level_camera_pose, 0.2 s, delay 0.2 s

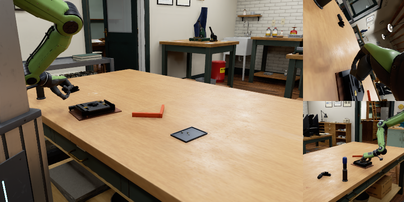R -382 319 1129, 53 82 21, 7 -29 95, 0, tips 18 41 106, 19 54 107, 6 43 71, -10 41 63. Base. Camera 389, 0 29 96, 100 1 0
R405580532553582521507471595000t500500500i500500500m500500500r500500500 B500500500

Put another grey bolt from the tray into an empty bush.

R416578528575566509509476597000i500499500
